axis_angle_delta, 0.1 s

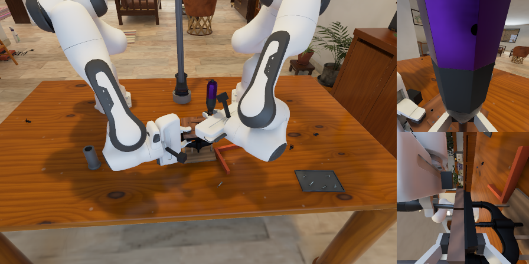R 473 17 133, -40 91 0, 0 0 -100, 34. L 443 93 206, -79 -61 -4, -61 79 7, 10. Camera 1118 3 669, -78 6 -63, 7 100 1

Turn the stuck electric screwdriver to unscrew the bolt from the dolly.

right position: -0.1 0.1 0.0; rotation: 0.49 -0.30 -0.82 0.2; gripper: 0.1
left position: 0.1 0.1 0.1; rotation: 0.08 -0.01 1.00 9.0; gripper: 0.0
